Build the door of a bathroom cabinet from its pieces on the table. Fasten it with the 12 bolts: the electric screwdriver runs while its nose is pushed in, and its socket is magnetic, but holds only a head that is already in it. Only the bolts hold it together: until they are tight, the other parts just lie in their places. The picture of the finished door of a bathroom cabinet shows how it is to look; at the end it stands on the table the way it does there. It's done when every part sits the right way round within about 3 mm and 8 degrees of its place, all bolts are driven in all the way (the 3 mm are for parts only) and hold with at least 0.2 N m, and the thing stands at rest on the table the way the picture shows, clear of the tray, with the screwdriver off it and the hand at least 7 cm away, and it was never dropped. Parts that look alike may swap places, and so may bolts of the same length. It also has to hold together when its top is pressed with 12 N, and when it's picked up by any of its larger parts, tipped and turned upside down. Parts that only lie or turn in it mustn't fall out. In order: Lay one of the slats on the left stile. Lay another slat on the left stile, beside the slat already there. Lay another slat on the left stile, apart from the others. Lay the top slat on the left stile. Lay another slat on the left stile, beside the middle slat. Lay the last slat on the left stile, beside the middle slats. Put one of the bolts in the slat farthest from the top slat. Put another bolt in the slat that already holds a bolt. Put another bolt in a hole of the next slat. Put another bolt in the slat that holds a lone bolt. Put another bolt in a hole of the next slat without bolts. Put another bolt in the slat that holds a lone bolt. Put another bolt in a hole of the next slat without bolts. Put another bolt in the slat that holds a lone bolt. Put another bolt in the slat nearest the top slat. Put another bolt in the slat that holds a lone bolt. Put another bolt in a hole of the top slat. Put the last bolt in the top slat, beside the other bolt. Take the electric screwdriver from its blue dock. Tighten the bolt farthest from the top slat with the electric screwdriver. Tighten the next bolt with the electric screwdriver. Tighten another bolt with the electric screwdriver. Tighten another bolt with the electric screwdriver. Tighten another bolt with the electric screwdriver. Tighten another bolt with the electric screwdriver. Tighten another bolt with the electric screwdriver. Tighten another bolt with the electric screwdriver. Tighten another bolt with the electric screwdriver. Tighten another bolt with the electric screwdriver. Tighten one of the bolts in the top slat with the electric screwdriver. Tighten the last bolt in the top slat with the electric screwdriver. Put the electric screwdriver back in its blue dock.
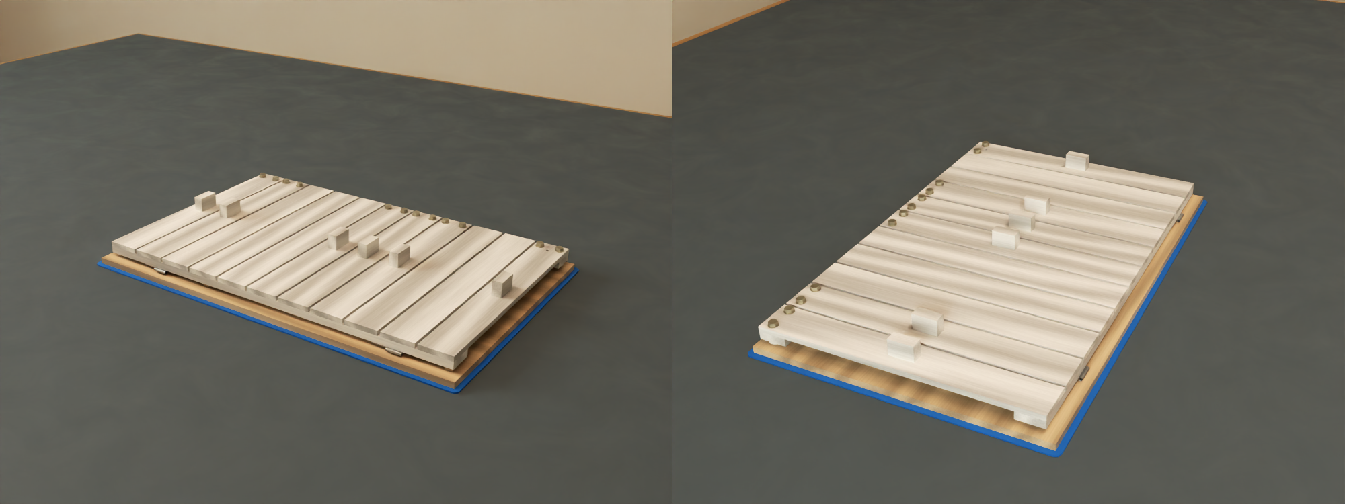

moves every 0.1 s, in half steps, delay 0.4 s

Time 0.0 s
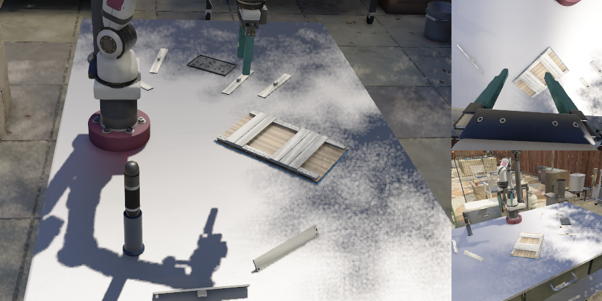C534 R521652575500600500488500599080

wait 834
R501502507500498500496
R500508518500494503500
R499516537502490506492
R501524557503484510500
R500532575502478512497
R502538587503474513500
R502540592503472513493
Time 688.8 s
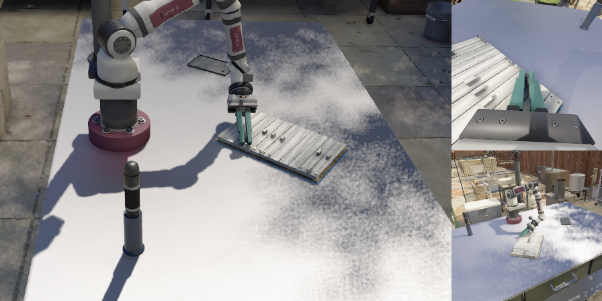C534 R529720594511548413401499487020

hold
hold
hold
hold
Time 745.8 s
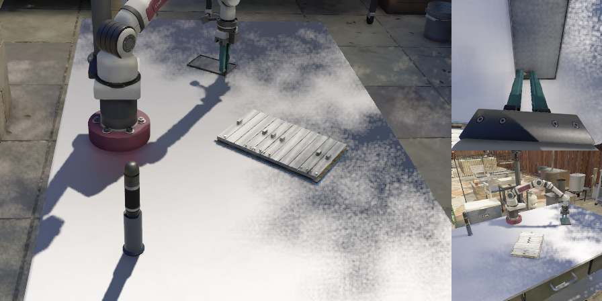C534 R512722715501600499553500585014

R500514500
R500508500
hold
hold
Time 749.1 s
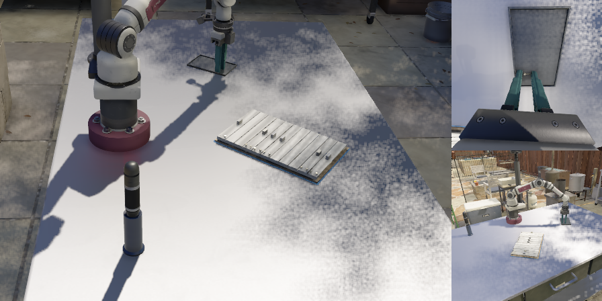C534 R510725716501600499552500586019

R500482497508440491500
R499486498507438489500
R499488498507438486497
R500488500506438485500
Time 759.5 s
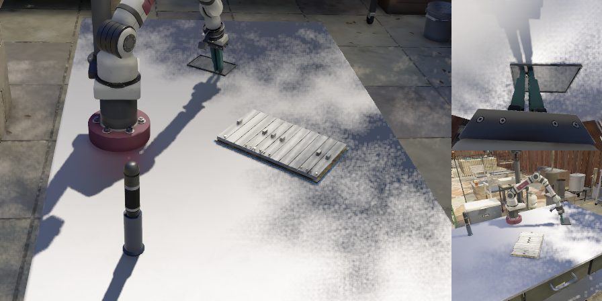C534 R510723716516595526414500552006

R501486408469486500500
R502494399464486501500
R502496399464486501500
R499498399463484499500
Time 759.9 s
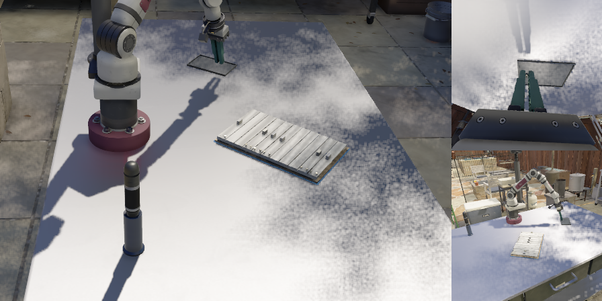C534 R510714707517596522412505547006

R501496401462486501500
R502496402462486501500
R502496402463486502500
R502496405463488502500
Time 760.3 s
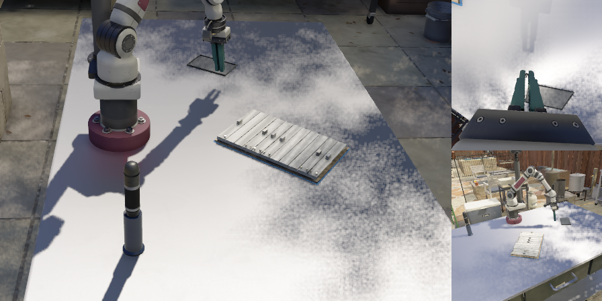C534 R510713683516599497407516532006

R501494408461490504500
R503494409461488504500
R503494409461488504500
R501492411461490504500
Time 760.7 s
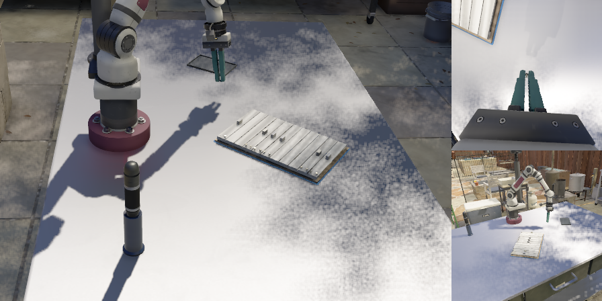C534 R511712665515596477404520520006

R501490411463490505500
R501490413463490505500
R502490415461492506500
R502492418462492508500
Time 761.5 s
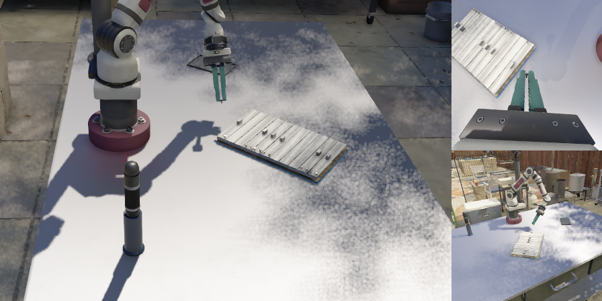C534 R512708626515572432401515495006

R500514438471496509500
R499532459481498505500
R499542480490498503500
R501540494
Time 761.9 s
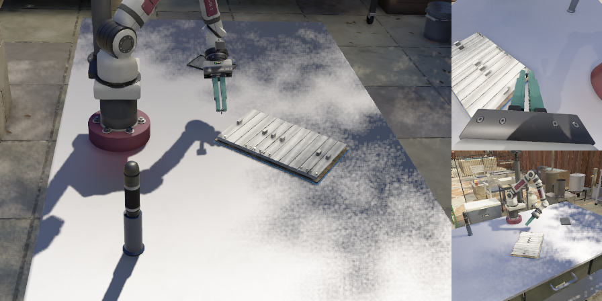C534 R512708610512553416401505489006

R502528499
R500512500502500499500
hold
R500500500
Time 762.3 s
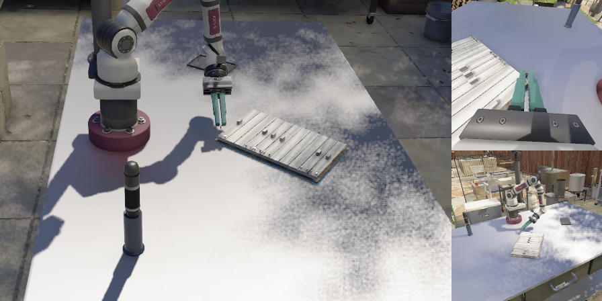C534 R512716606512547413401502487006

hold
hold
hold
hold
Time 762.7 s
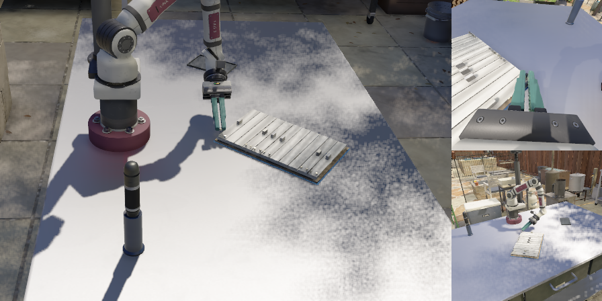C534 R512716606513548413401503487006

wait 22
R500502500
R500506500
R500508500
R500506500
R500506500
R500506500
R500504500
R500504500
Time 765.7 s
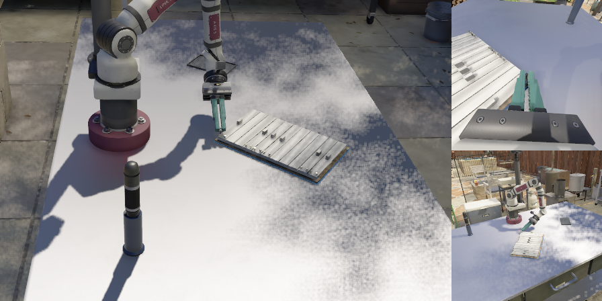C534 R512718606513548413401503487006

hold
hold
hold
hold
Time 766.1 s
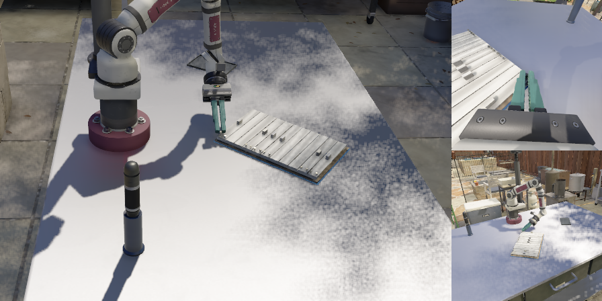C534 R512719606512548413401503487006

hold
hold
hold
hold
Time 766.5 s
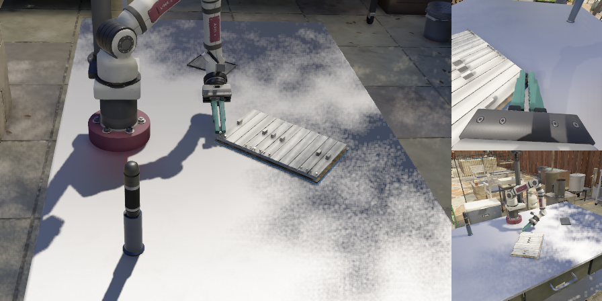C534 R512719606512548413401503487006

R500502500
hold
R500504500
hold
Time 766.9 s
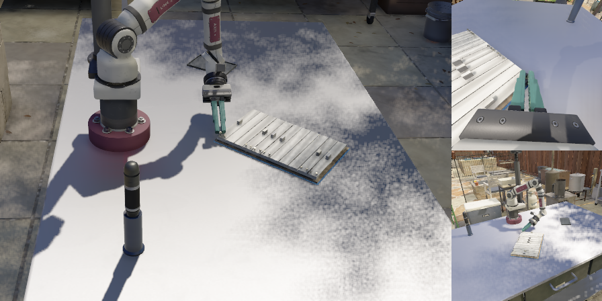C534 R512719606512548413401503487006

hold
hold
hold
hold
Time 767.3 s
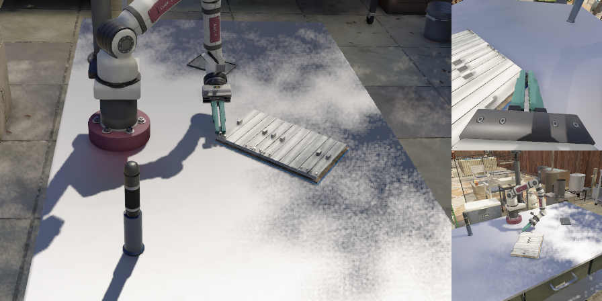C534 R512720606513548413401503487006

hold
hold
R500500500500500500515
R500500500500500500505
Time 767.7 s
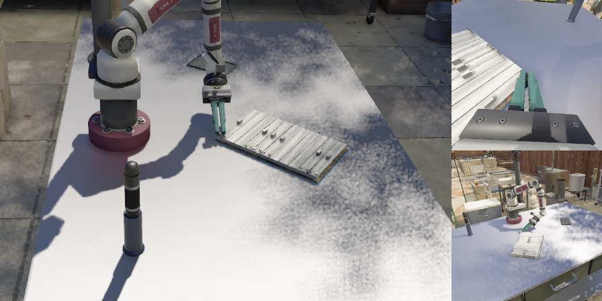C534 R512720606513548413401503487006

hold
hold
hold
hold
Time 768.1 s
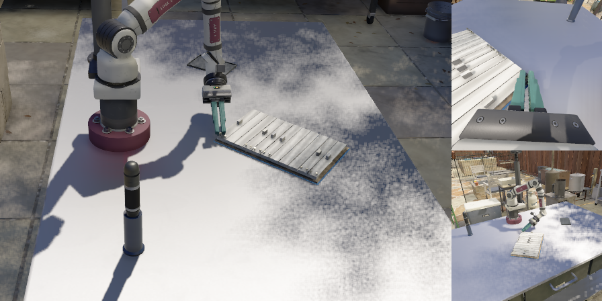C534 R512720606513548413401503487016

hold
hold
hold
hold
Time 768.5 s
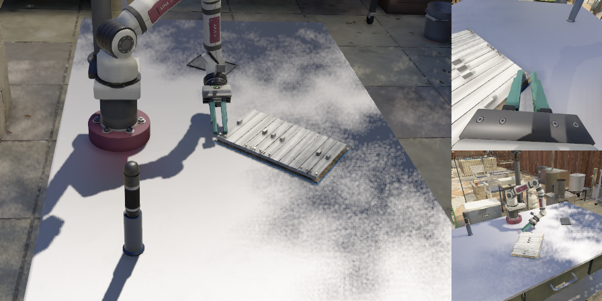C534 R512720606513548413401503487011

hold
hold
hold
hold
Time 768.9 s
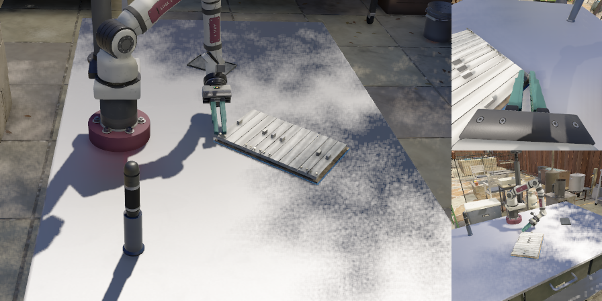C534 R512720606513548413401503487011

hold
hold
hold
hold
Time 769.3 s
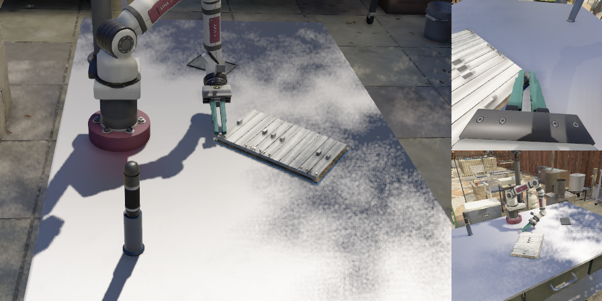C534 R512720606513548413401503487011

hold
hold
hold
hold
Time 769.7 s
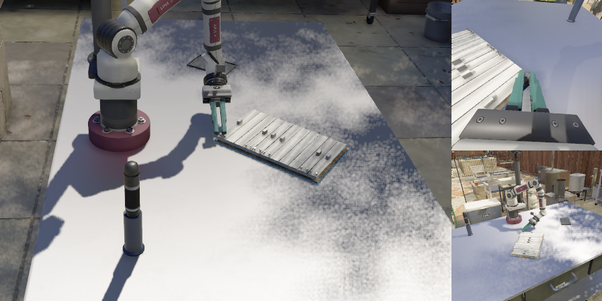C534 R512720606513548413401503487011

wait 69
R500496500
R498484504
R498468507500502500500
R493448504503508500500
R487442490509518498505
R474456459516538494500
R466472434522554489504
R464482429523560486500
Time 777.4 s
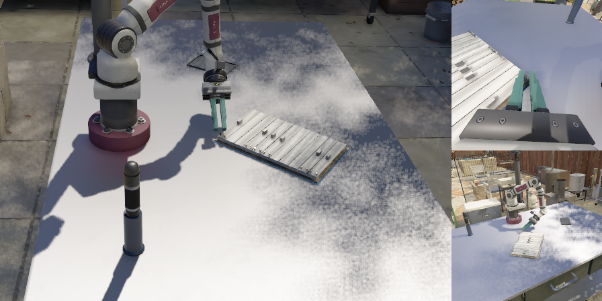C534 R511713607511549413401503490011

R465484433521560485503
R467484436520560481500
R470484439518560477504
R471484441515560477500
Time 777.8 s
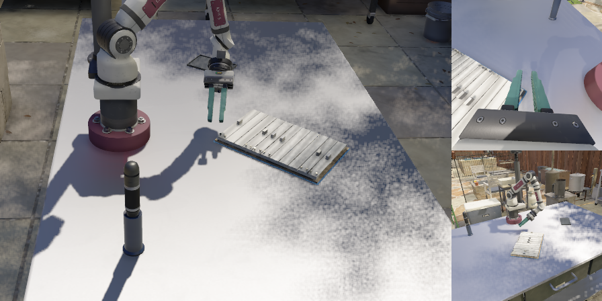C534 R505706597490560421402508519019

R473486442514560476503
R472486445512560474500
R475484445508560472504
R474484444505560472500
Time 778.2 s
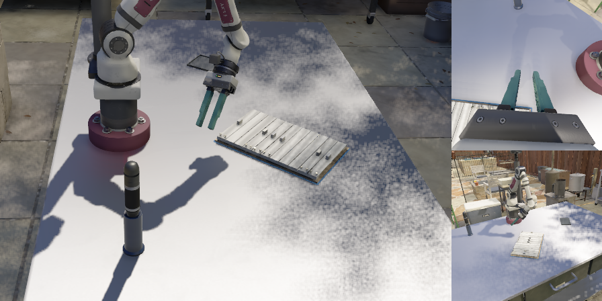C534 R498703584468574441422515561026

R474484444504558471503
R475484442501558470500
R474484441500560472500
R472484438497560471500
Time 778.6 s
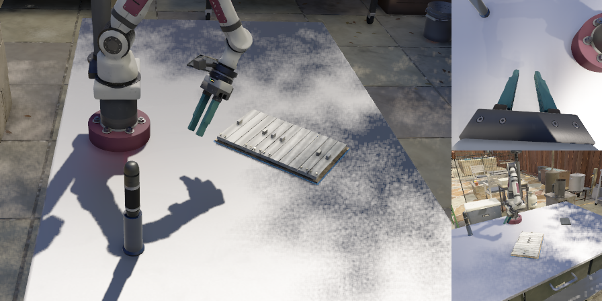C534 R493700571463586465460519589033

R470482436496558470504
R469480435493558470500
R466478432490560472503
R464478431488560473500
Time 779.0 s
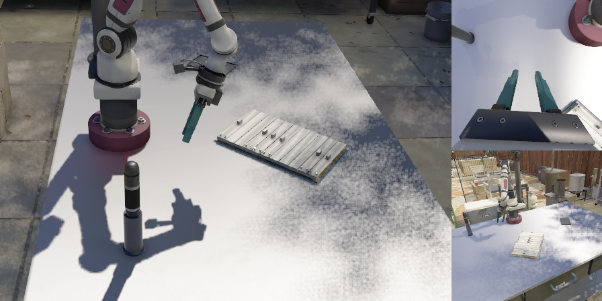C534 R487696559472594482506520598036

R460476430487558472504
R454476426484558472500
R449476423483558473503
R448474419482558476500
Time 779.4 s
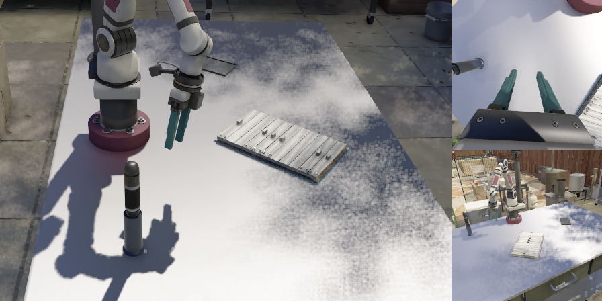C534 R479692544489599487556517581043

R448474416481554477504
R457482414482546481500
R468494415486536486500
R482504419488524492500
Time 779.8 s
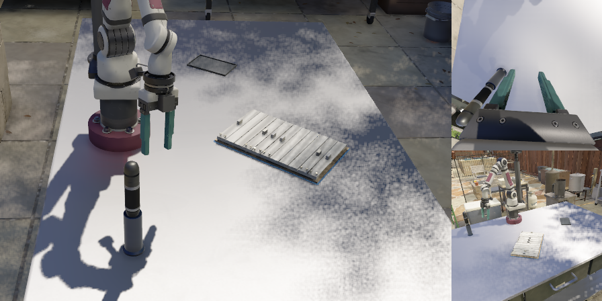C534 R469687528503598479587508549050

R492510428492514496500
R499510446494508499500
R503508463
R503504482497500500500
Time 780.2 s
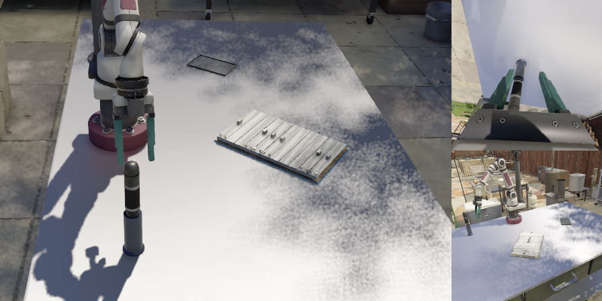C534 R462685512507595469597501525054

R501502494
hold
hold
hold
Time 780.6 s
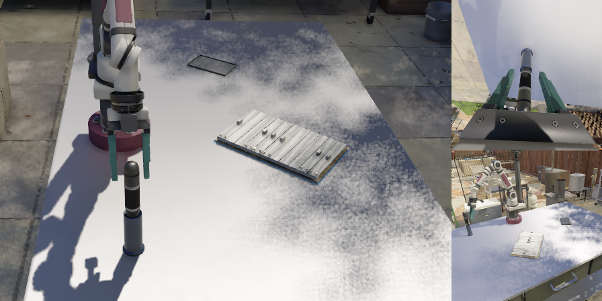C534 R462687502507594466598501521054

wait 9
R500502497
R503506487
R506510476
R507512468
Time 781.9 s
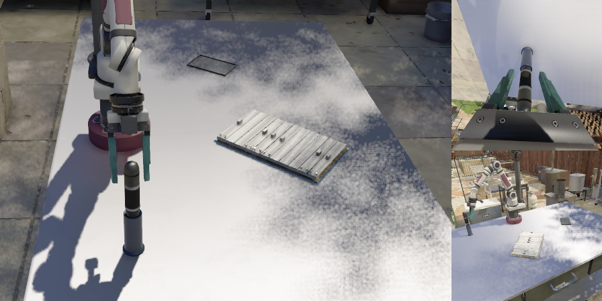C534 R462687502507594466598501521054

R506514466
R504514468
R505514472
R505512478
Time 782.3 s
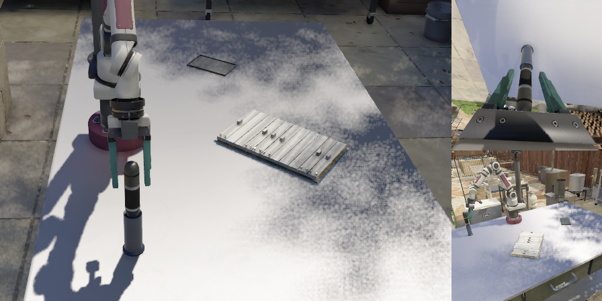C534 R463689498507594466598501521054

R504508483
R502504490
hold
hold
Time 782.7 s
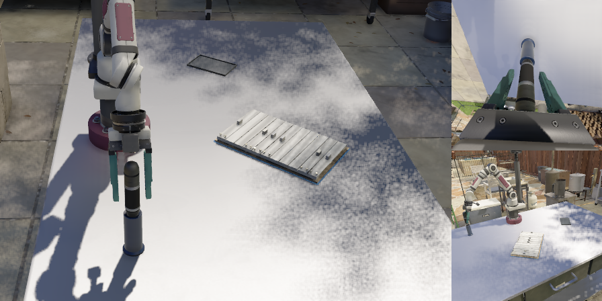C534 R464692492507594466598501521054

hold
hold
hold
R500500500500500500460
R500500500500500500460
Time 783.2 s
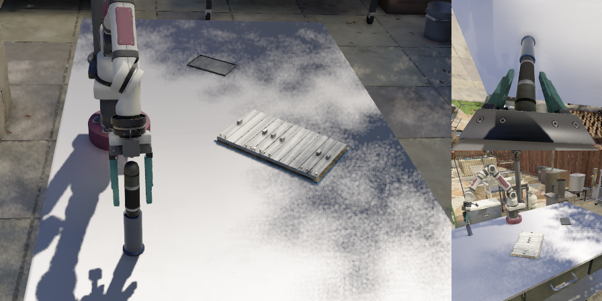C534 R465692491507594466598501521054

R500500500500500500460
R500500500500500500460
R500500500500500500469
hold
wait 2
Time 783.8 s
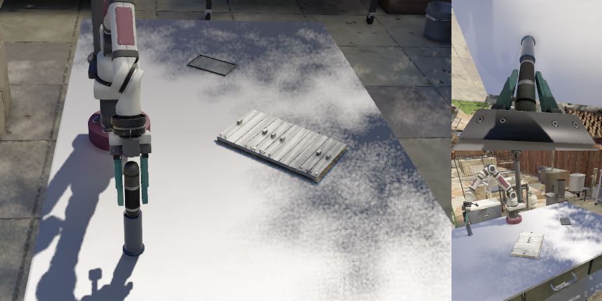C534 R465692491507594466598501521031

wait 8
R500490500
R500476500
R500456500
R500440500
R502426499
R502418499
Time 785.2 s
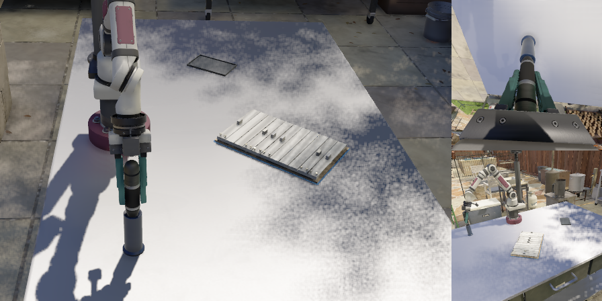C534 R465690491507594466598501521031

R509414505500498500500
R523416512500494500500
R549444527503486500500
R574480545506480501500
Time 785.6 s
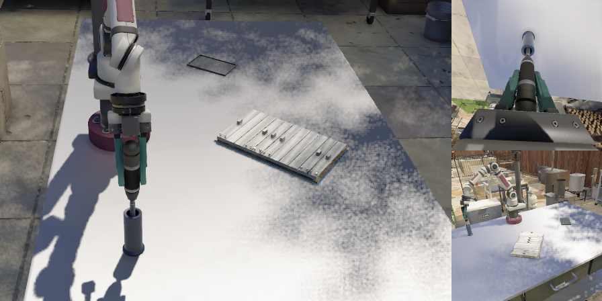C534 R465676491507594466598501521031

R589502556506474501500
R592508561506472501500
R591508562506472501500
R589508564506470501500
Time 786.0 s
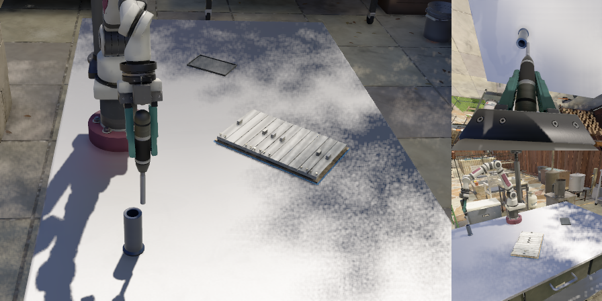C534 R477664498509595469595501531031

R591508562506470501500
R592508564503470500500
R591508562503470500500
R592508561504470499500
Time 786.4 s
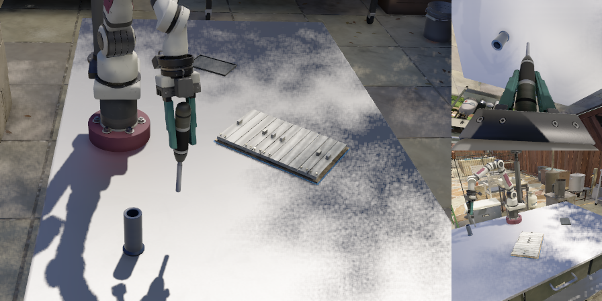C534 R494666509513596474588501548031

R592508561504472499500
R592508561502472499500
R591508559500472497500
R593508558500472497500
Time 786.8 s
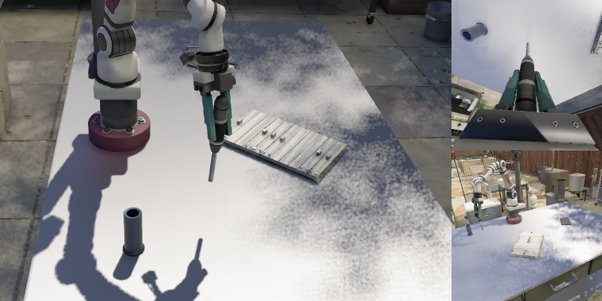C534 R513668523517596479575501566031

R594506560500474497500
R592506561500476497500
R591506562499476496500
R591506562499476493500
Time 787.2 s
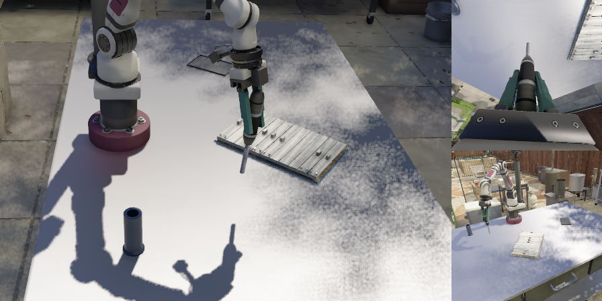C534 R532670535520596483561501579031

R592506561499476493500
R592506561499478493500
R590512558499480493500
R583518553498482491500
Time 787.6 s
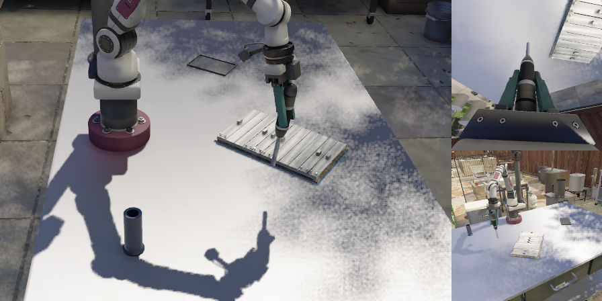C534 R552672548524596486546501589031

R566532541498486491500
R543544527499490493500
R523546512
R509540505
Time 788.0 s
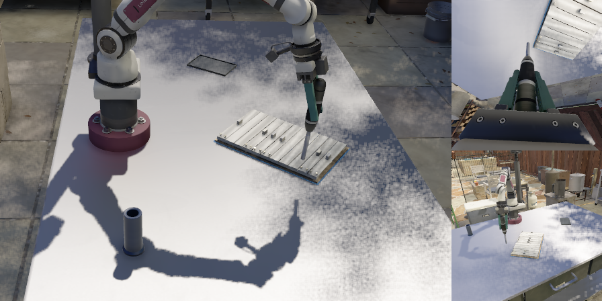C534 R572675562531595489532501595031

R501524502
hold
R500500500
hold
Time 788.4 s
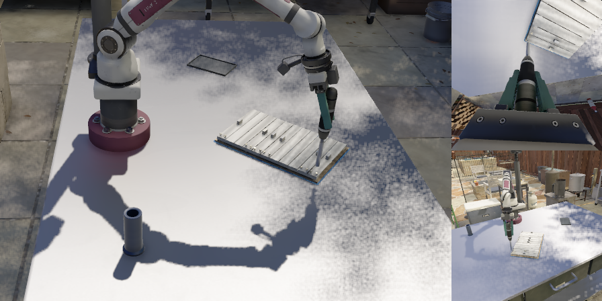C534 R577685564533594490529500596031

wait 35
R499502498
R500506497
R502508499
R500506500
R498504501
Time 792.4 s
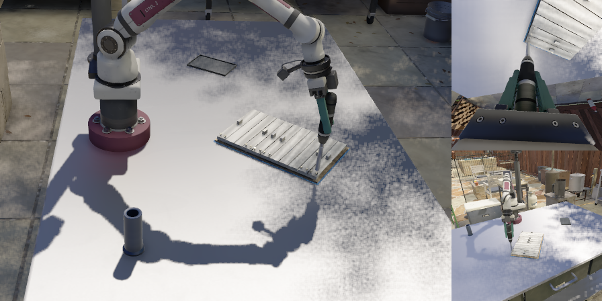C534 R577685564533594490529500596031

hold
R500500500
hold
hold
